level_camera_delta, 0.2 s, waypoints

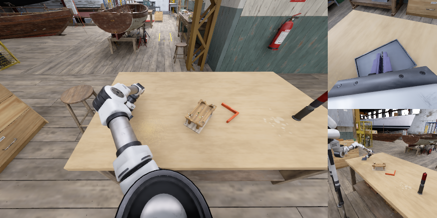R -309 570 494, -62 59 -52, -64 -1 77, 7. Base. Head 0 46. Camera 588, 0 72 69, 100 0 0

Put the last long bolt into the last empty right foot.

R499500501500500500494 B500500500
